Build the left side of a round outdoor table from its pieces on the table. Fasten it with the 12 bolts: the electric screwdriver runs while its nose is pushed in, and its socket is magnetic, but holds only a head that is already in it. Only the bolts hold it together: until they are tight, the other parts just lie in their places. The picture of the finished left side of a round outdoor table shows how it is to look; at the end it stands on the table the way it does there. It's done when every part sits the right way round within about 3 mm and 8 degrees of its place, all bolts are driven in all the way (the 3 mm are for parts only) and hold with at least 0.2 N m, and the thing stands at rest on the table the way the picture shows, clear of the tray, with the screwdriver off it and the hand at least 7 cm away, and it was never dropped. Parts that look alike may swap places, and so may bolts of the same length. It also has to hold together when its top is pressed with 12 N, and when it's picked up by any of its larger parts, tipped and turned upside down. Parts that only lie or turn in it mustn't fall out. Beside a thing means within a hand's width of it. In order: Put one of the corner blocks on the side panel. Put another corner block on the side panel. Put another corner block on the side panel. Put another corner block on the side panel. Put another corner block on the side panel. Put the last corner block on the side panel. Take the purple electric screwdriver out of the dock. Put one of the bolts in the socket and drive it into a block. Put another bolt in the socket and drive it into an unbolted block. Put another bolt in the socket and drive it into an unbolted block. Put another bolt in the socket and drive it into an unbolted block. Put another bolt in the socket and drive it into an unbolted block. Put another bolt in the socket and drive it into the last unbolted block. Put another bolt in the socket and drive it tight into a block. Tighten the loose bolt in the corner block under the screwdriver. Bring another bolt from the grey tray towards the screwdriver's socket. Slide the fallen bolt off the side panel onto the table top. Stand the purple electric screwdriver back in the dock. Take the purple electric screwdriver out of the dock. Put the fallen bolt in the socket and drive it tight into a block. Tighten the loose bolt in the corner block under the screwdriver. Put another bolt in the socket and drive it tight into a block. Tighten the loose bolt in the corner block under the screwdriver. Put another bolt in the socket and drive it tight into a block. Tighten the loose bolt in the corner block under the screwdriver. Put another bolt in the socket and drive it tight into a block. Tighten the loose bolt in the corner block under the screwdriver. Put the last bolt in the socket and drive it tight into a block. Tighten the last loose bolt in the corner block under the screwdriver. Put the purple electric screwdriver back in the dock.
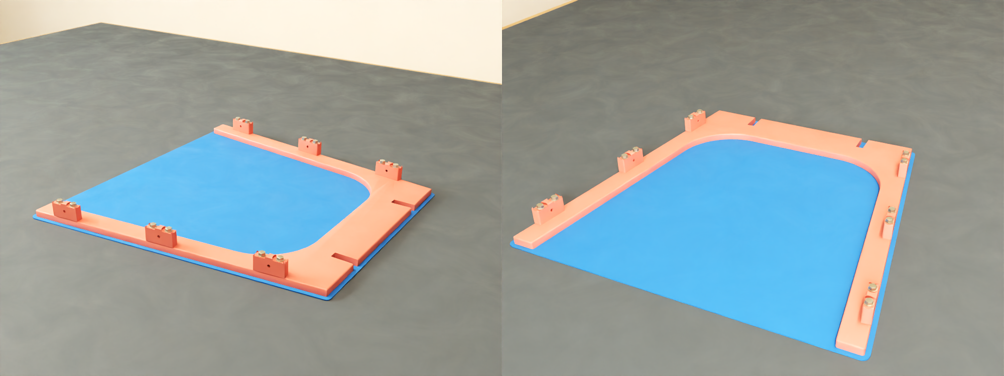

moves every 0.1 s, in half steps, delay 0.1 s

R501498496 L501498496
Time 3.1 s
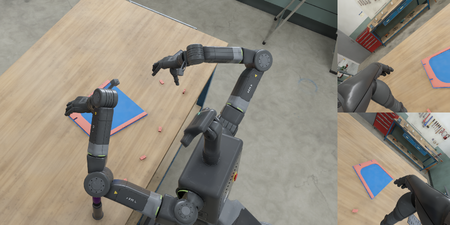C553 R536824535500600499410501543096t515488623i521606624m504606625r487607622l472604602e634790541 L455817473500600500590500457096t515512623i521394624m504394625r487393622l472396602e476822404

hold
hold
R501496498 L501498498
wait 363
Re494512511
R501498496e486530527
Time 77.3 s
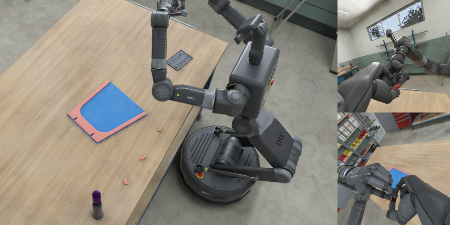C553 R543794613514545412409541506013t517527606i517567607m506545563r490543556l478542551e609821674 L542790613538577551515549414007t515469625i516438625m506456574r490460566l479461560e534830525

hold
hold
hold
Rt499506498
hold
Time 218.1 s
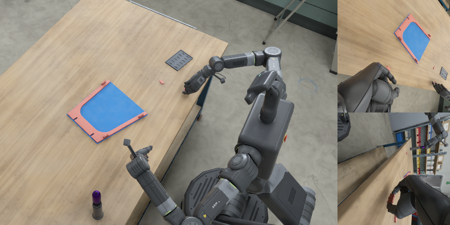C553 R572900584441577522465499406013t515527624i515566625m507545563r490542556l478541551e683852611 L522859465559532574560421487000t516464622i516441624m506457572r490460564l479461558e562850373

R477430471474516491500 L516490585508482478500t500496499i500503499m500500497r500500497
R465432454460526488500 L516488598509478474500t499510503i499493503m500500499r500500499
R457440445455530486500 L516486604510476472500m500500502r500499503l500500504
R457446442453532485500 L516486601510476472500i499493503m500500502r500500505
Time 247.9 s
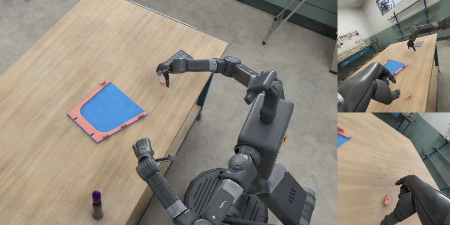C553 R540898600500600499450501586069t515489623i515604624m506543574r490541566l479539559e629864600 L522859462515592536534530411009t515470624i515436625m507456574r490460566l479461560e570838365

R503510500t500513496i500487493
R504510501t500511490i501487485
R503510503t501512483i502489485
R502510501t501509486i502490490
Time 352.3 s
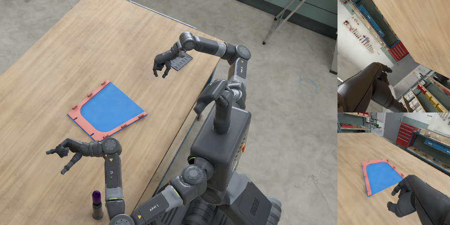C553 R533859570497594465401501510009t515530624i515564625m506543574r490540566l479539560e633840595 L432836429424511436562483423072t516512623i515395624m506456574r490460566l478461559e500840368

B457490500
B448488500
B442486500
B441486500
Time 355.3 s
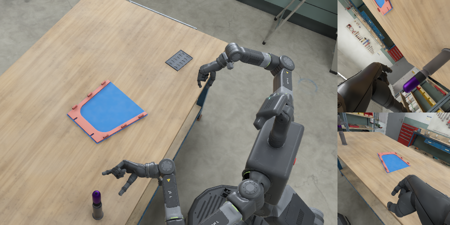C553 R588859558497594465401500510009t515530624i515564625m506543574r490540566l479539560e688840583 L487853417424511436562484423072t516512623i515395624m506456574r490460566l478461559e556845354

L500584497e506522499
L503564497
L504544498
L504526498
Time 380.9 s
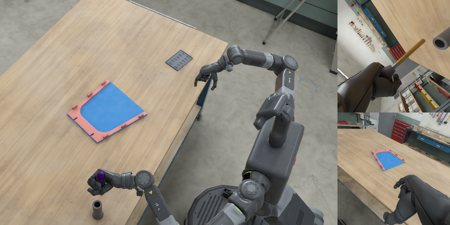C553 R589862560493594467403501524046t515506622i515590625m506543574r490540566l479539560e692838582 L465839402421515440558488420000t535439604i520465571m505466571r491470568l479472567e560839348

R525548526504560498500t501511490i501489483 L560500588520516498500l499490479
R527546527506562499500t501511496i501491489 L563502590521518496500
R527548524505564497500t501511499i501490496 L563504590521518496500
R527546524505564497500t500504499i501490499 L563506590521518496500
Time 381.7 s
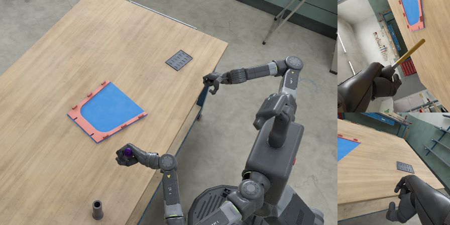C553 R598881572476596488453500588015t517526607i517568608m506543574r490540566l479539560e697838580 L488842438411529466538510408000t535439604i520465571m505466571r491470568l480472567e554843357

R514530514503540497500t501512495i503484493m500500497r500500497l501500497 L560504588521518496500
R511524512503532497500t502516495i503484493m500500497r500500497 L563504587521518496500
R508514509504522498500t500496502i499506503m500500499r500500499l501500500 L563502587520518498500e477522556
R506508505501514498500t500492504m500500502r500500502l500500502 L562502589520518498500
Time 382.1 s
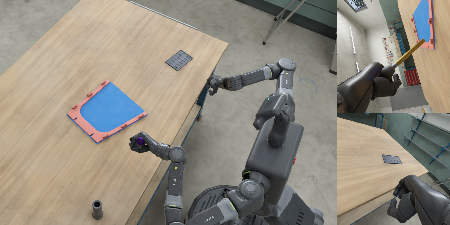C553 R601888576475597497481498598000t518536602i520553602m506543571r490540563l479539557e692844582 L500843457408534482527522406000t535439604i520465571m505466571r491470568l480472567e549848366

R504502501t499491504 L562502589520518498500
R503502500500504500500m500500502r500500502 L562506589521518496500e483530569
Rm500500502r500500501l500500501 L558504581520516498500
L551502570517514498500
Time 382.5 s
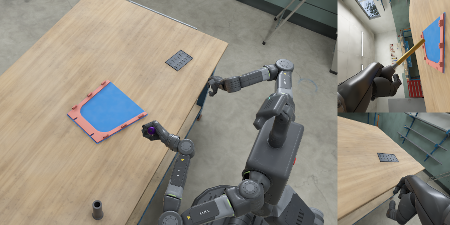C553 R602889577476597499487497599011t517529606i518565607m506543573r490540565l479539559e690845582 L510844473407536496517533407000t535439604i519465571m505466571r491470568l480472567e545853379

L540504556513512497500
L530504542510510498500
L520502526507506498500
L513500516504504498500
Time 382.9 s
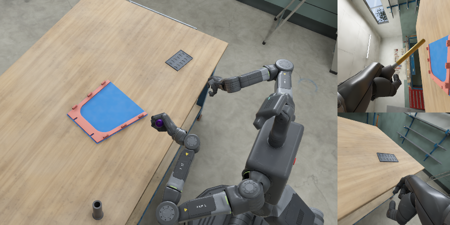C553 R602890577475597500488497599011t517528606i518565607m506543574r490540566l479539560e690846582 L520846488408537509509543410000t535439604i519465571m505466571r491470568l480472567e544858389

L508498506503502500500
L505496504
L504496501
L501498498
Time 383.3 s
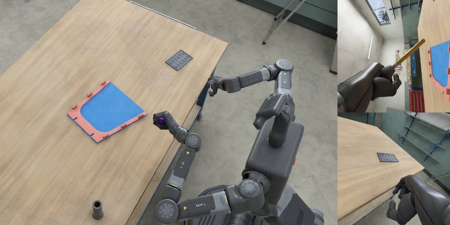C553 R602890577475597500488497599011t517528606i518565607m506543574r490540566l479539560e690846582 L522846491408537511507545411000t535439604i519465571m505466571r491470568l480472567e544860392

L501498498
hold
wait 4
Ll498490479
B503497500
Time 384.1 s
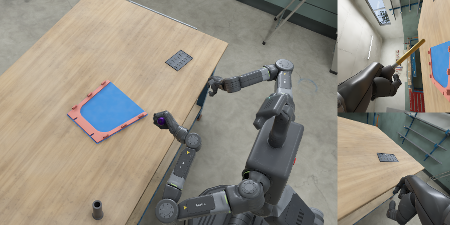C553 R602890577475597500488497599011t517528606i518565607m506543574r490540566l479539560e690845582 L522846491408537511507545411000t535439604i519465571m505466571r491470568l480472567e544860392

Lm500490483 B510491500
B519484500
B527476500
Ll499490479 B535469500
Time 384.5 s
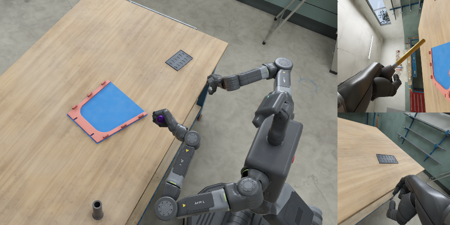C553 R601889580475597500488497599011t517528606i518565607m506543574r490540566l479539560e688846587 L521846494408536512507546411000t535439604i519465571m506466571r491470568l479472567e542860397

B541464500
B544461499
Lm499490483 B548458499
B549458500
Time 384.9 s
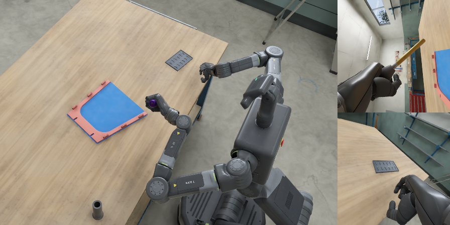C553 R592890600475597500488497599011t517528606i518565607m506543574r490540566l479539560e679846608 L513846514408537512507545411000t535439604i519465571m506466571r491470568l480472567e533860418

B548459500
B545460500
Li501491487 B542463500
B536469500
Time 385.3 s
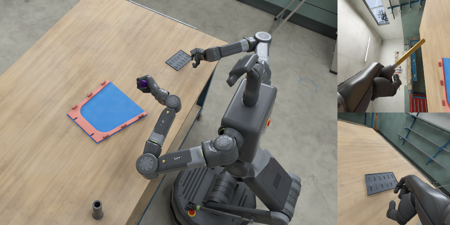C553 R580890629475597500488497599011t517528606i518565607m506543574r490540566l479539560e669846634 L500847544408537512507545411000t535439604i519465571m505466571r491470568l480472567e522860444

B529475500
B521481500
B513489500
hold
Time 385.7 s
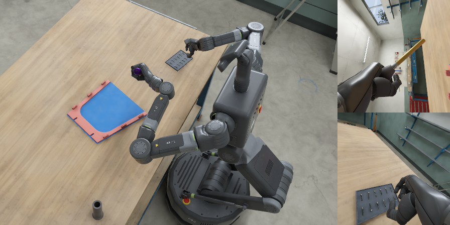C553 R574890645475597500488497599011t517528606i518565607m506543574r490540566l479539560e662845650 L494846560408537511507545411000t535439604i520465571m505466571r491470568l480472567e516860460

hold
hold
hold
R500502503
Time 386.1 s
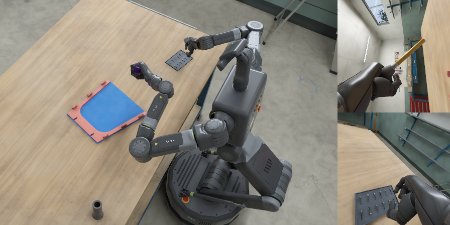C553 R573889646475597500488497599011t517528606i518565607m506543574r490540566l479539560e661845651 L493846560408537512507546411000t535439604i520465571m505466571r491470568l480472567e515860461

hold
hold
hold
hold
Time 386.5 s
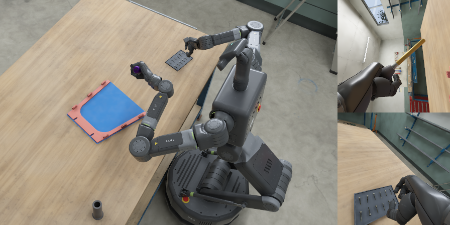C553 R573890647475597500488497599011t517528606i518565607m506543574r490540566l479539560e661845651 L493846561408537512507545411000t535439604i520465571m505466571r491470568l480472567e515860462

hold
hold
hold
hold
hold
hold
hold
hold
Ll498490478
hold
Li500491486
hold
hold
hold
Lm499490482l499490479
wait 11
Lm500490483
hold
Li501491487
Lm499490483
hold
hold
hold
hold
hold
hold
hold
hold
Li500491487
hold
hold
hold
hold
hold
R500508497
R500518497 Lr499488480
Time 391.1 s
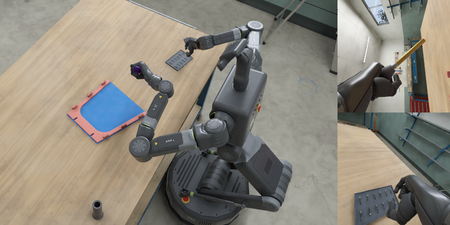C553 R573890647475597500488497599011t517528606i518565607m506543574r490540566l479539560e661845651 L493846561408537512507545411000t535439604i520465571m505466571r491470568l480472567e515860462

R498528496500498500500 Ll499489479
R497530495
R497532495500498500500
R497530495500498500500
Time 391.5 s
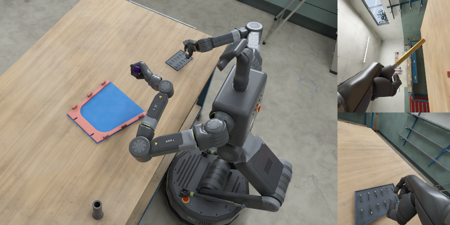C553 R573895646475597499487497599011t517528606i518565607m506543574r490540566l479539560e661847651 L493846561408537512507545411000t535439604i520465571m505466571r491470568l480472567e515860462

R497530495
R496528492502498501500
R498522493
R499516494
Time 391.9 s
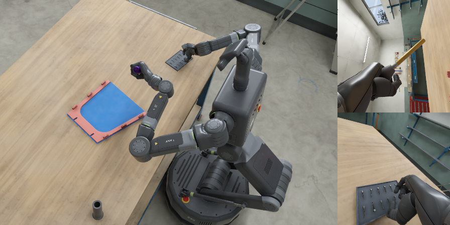C553 R572901645475597499486497599011t517528606i518565607m506543574r490540566l479539560e660850651 L493846561408537512507545411000t535439604i520465571m505466571r491470568l480472567e515860462

R500508497 Ll498490479
hold
R500504497
R500508497
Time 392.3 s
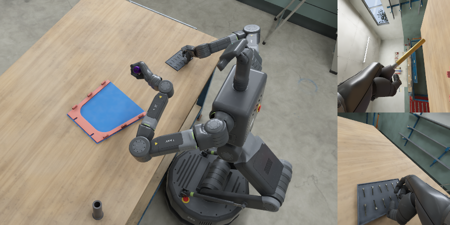C553 R572904645475597499486497599011t517528606i518565607m506543574r490540566l479539560e660851650 L493846561408537512507545411000t535439604i520465571m505466571r491470568l479472567e515860462

R500510497
R500508497
R501508498
R501510498 Lm499490484
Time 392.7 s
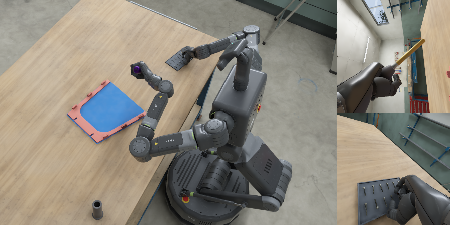C553 R571906645475597499486497599011t517528606i518565607m506543574r490540566l479539560e659852650 L493846561408537512507545411000t535439604i520465571m505466571r491470568l479472567e515860462

R503510497
R503512497 Ll499489480
R503514497
R501516498t500501501i500498500
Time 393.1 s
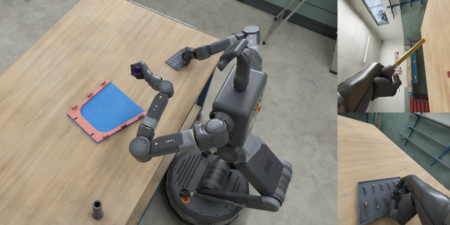C553 R571907645475597499486497599010t518529605i518565607m506543574r490540566l479539560e660852650 L493846561408537512507545411000t535439604i520465571m505466571r491470568l479472567e515860462

Ri500499500
Rt500503501i500496499m500500498r500500498l500501498
R503514500501500498500t500505500i501495498m500500497r500500497l500500497
Rt500504500m500500497l501500497
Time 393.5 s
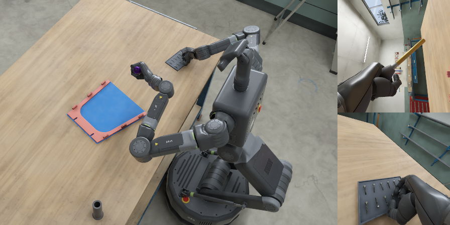C553 R571907645474597499486498599008t518531604i518563607m506543573r490540565l479539559e660852650 L493846561408537512507545411000t535439604i519465571m505466571r491470568l480472567e515860462

R502514501t500505500i500496499m500500497r500500497l501500497
Rt500505500i500497500m500500497r500500497
Rt500505500m500500497l500500498
Rm500500497r500500497l500500498
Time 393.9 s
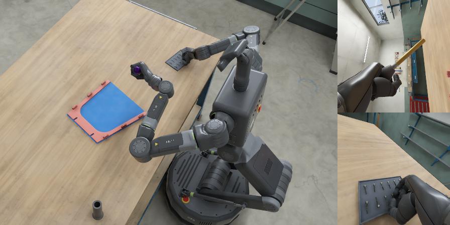C553 R571908644475597498485498599002t519534604i519558606m506543569r490540561l480539555e660852650 L493846561408537512507545411000t535439604i519465571m505466571r491470568l480472567e515860462

Rt499504500i500498499m500500497l500500498 Li501491487
Rt499505500i500497500m500500497r500501497l500501498 Ll498490480
Rm500500497l500501498
Ri500497500
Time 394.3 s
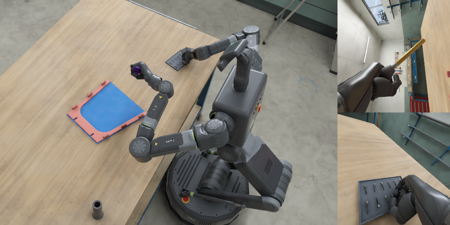C553 R571908644475597498485498599000t519537604i519556606m507543566r490540558l479540553e660853650 L493846561408537512507545411000t535439604i520465571m505466571r491470568l479472567e515860462

Rt499505499i500497499m500501498r499501499l500501499
Rt499505499r499501499
Lr498488479
Rt498498503i499504503m500500511r500499509l501498508
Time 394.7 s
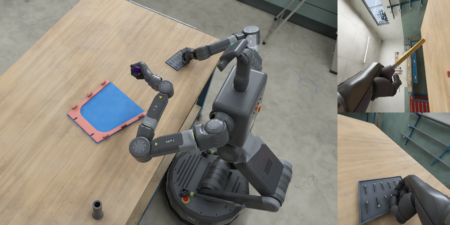C553 R571908644475597499485498599000t519539604i519553605m507544563r490541557l479541551e660853650 L493846561408537512507545411000t535439604i520465571m505466571r491470568l479472567e515860462

R500498500500500500500t498497503 Lm500490483
Rt497497503
Rm500500502r500500502l500500502
Rt498498502m500500501r500500501
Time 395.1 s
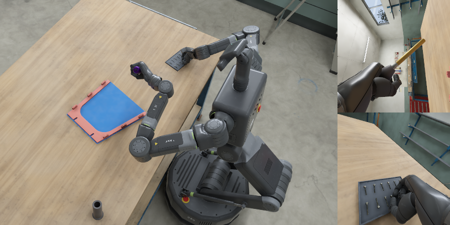C553 R571908645475597498486498599000t518538606i518557608m507544574r490540565l479539559e660853650 L493846561408537512507545411000t535439604i520465571m506466571r491470568l479472567e515860462

Rt498498502 Ll499489479
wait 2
R504506498t498495502i500502500 Lr499488480
R505514497501498498500t499494501
R508520496
Rt499494502
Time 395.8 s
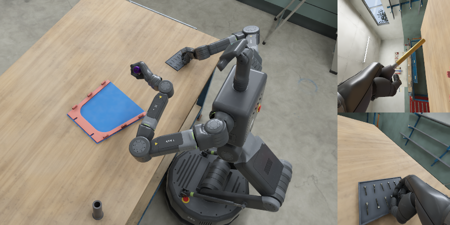C553 R571908645474597499485497599000t518537606i518558608m507544574r490540566l479539559e660853650 L493846561408537512507545411000t535439604i520465571m506466571r491470568l480472567e515860462

R507520495501500496500t499496502i500499500
Rt499501500i500497499m500500499r500500499
Rt499505498i501493497m500500497r500500497l500500498
R504518495t500507497i502492496l500500497 Lm499490484
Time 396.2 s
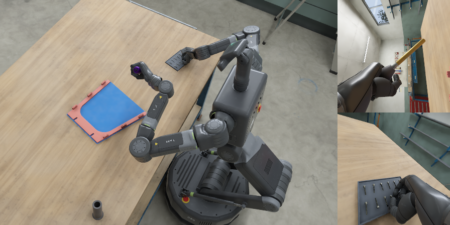C553 R571908645475597499485497599000t519537605i519558607m507544574r490540566l479539559e660853650 L493846561408537512507545411000t535439604i520465571m506466571r491470568l480472567e515860462

Rt500509497i502491496m500500497r500500497
Rt499505499i500496499m500500497r500500497l501500497 Ll498490480
Rt499507497i500494497m500500497r500500497
Rt500513493i501489493m500500497r500500497l500501498
